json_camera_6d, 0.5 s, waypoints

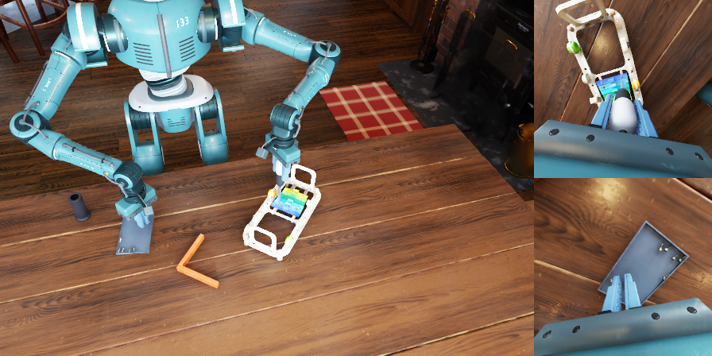R -383 135 1301, -2 69 72, -61 56 -56, 7. L 41 -18 1263, -2 69 72, -54 -62 57, 34. Base. Camera 1074, 2 -69 -72
{"right": {"position": [-0.383, 0.135, 1.301], "rotation": [0.790, 0.455, -0.411, -0.613, 0.559, -0.558], "gripper": 0.007}, "left": {"position": [0.041, -0.018, 1.263], "rotation": [-0.838, 0.380, -0.391, -0.545, -0.616, 0.570], "gripper": 0.034}, "base": [0.000, 0.000, 0.000]}

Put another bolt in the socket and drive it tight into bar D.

{"right": {"position": [-0.383, 0.135, 1.301], "rotation": [0.790, 0.455, -0.411, -0.613, 0.559, -0.558], "gripper": 0.009}, "left": {"position": [0.042, -0.019, 1.263], "rotation": [-0.838, 0.380, -0.391, -0.545, -0.615, 0.570], "gripper": 0.000}, "base": [0.000, 0.000, 0.000]}
